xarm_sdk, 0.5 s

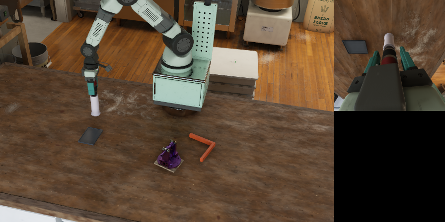R 180 -405 151, 0 -2 -100, -99 -16 0, 57. Camera 1693 292 1228, -79 -17 -59, -23 97 3
arm.set_servo_cartesian([179.9, -404.7, 151.3, 179.9, -1.0, -80.9])
arm.set_gripper_position(519)

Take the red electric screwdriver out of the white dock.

arm.set_servo_cartesian([179.9, -404.7, 151.4, 179.9, -1.0, -80.9])
arm.set_gripper_position(0)
